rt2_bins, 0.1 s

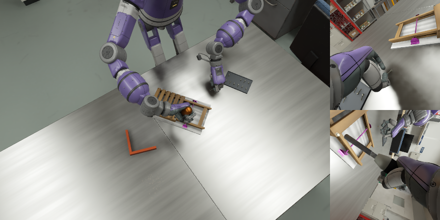R 608 -280 151, 87 23 -45, -28 96 -6, 0, tips 35 62 103, 20 36 70, 5 35 69, -9 32 64. L 456 -19 10, 5 -6 -100, -96 28 -7, 3, tips 17 -34 107, 18 -60 107, 7 -43 74, -10 -40 66. Base. Camera 899 -590 1100, -39 22 -89, 55 84 -3

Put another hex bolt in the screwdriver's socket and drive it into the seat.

0 128 128 128 128 128 128 255 128 128 128 128 128 128 128 128 128 128 128 128 128 127 127 129 128 128 247 128 128 128 128 128 128 128 128 128 128 128 128 128 128 128
